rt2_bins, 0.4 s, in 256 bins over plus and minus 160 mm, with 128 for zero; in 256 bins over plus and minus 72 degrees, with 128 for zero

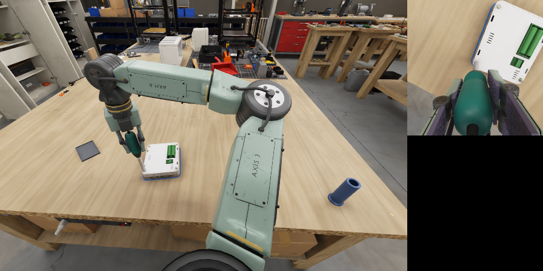R 617 252 179, 1 3 -100, 50 -87 -2, 33. Base. Camera 239 4 567, 75 3 -66, 5 -100 0

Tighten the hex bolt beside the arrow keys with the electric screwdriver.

0 128 129 135 128 128 128 255 128 128 128
